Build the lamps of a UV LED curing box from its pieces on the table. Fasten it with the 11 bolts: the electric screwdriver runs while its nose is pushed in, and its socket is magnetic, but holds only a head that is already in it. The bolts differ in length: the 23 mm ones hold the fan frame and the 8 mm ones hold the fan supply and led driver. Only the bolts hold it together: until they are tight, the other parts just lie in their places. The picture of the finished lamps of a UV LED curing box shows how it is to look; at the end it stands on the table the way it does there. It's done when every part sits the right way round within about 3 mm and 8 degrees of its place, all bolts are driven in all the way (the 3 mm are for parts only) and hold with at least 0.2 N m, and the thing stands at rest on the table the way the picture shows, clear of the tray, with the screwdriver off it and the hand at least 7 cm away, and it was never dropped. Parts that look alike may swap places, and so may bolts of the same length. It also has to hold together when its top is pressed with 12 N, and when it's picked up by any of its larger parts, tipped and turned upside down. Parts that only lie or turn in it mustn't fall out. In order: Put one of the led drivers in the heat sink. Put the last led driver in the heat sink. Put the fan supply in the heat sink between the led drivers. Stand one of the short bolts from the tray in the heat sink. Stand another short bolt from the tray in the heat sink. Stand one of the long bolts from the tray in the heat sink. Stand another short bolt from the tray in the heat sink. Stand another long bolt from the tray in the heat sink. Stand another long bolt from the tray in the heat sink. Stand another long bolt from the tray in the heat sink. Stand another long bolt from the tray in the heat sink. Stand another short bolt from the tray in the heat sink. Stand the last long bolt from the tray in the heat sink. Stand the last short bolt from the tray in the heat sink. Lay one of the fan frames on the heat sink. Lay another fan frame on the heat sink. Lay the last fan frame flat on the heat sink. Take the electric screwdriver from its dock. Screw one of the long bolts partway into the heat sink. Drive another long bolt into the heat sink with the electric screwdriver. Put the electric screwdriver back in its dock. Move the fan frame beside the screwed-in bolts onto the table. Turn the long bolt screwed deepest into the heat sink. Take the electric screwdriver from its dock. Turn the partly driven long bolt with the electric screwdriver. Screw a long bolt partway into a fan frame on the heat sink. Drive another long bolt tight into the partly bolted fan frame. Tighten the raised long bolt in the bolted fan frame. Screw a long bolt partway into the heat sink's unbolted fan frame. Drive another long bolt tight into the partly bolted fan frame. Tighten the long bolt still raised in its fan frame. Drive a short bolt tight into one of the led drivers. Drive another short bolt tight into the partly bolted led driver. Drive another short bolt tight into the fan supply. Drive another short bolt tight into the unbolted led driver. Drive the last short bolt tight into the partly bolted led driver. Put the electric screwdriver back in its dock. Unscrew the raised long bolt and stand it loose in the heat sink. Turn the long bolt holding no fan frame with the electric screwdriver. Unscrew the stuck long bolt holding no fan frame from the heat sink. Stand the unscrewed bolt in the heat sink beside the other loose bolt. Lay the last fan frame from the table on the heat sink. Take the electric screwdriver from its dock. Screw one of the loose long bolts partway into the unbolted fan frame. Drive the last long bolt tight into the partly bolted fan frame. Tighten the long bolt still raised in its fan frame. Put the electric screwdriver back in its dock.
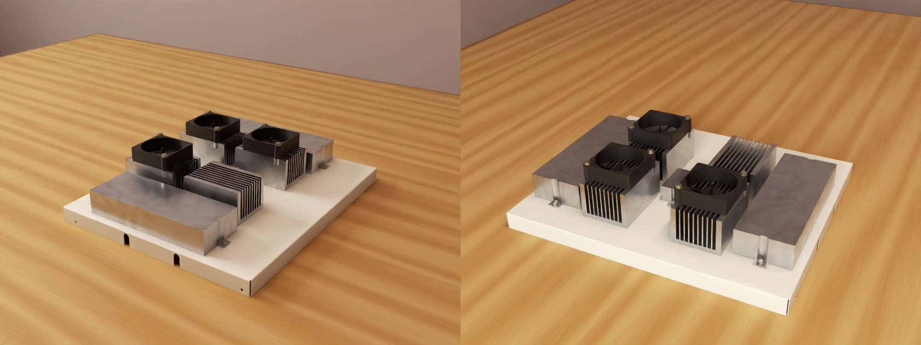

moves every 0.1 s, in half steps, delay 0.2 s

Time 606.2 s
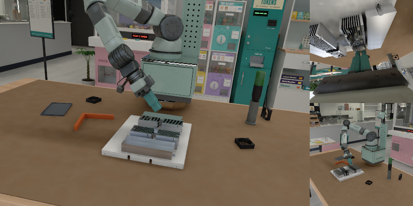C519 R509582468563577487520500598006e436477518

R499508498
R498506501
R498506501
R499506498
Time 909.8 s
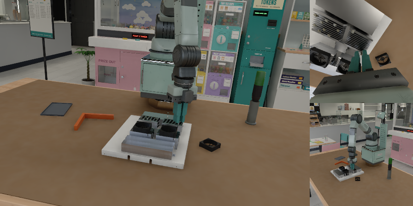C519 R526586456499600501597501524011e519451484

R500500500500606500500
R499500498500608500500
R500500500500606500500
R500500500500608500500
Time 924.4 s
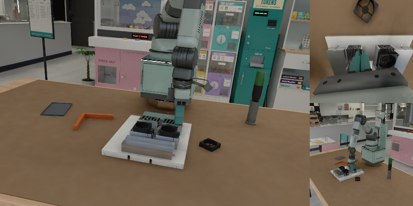C519 R526588457501600500496500400006e532453485

R500506500500492500500
R500506500500484500500
R500506500500480500500
R500506500500480500500
R500506500500480500500
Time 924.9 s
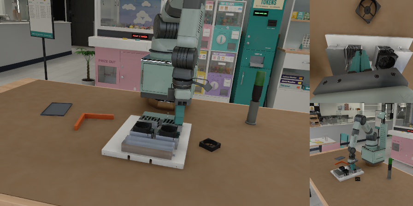C519 R526588457501600500506500400006e531453485

R500506500500480500500
R500506500500480500500
R500506500500480500500
R500506500500480500500
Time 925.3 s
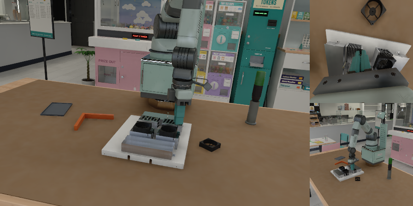C519 R526588456501600500519500402006e530453485

R498504501500482500500
R498504501500488500500
hold
hold
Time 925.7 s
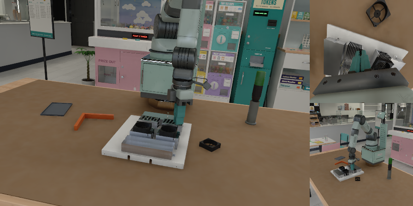C519 R526588456501600500530500405006e529453484

hold
hold
hold
hold
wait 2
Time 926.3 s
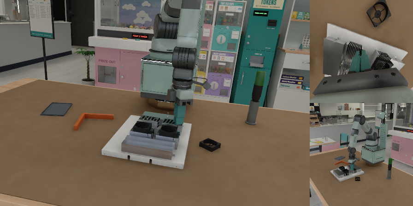C519 R526588456501600500531500405006e529453484

R498504501500498500500
R500504500500490500500
R500504500500484500500
R501504502500482500500
R499504503500480500500
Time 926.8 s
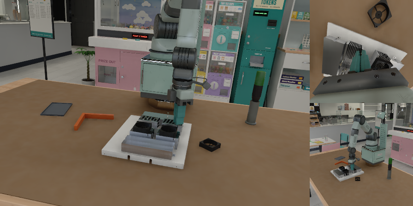C519 R526588456501600500536500407006e528453484

R499504503500480500500
R498504501501480502500
R498504501501480502500
R498504501500480500500
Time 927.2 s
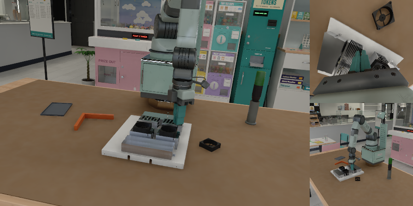C519 R526588456501600500549500413006e527453484

R498504501500480500500
R498504501500482500500
hold
hold
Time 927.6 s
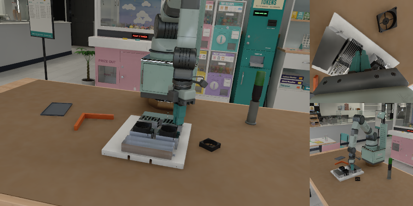C519 R526588456501600500560499420006e526453484

R499504503503498501500
hold
hold
R498504501500500500500
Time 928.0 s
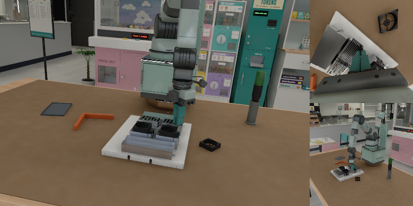C519 R526588456501600500561500421006e526453484

hold
hold
hold
hold
hold
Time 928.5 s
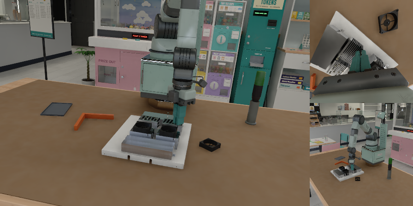C519 R526588456501600500562500421006e526453484

hold
hold
hold
hold
hold
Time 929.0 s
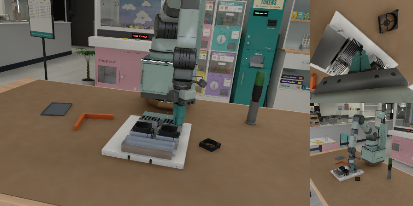C519 R526588456501600500562500421006e526453484

hold
hold
hold
hold
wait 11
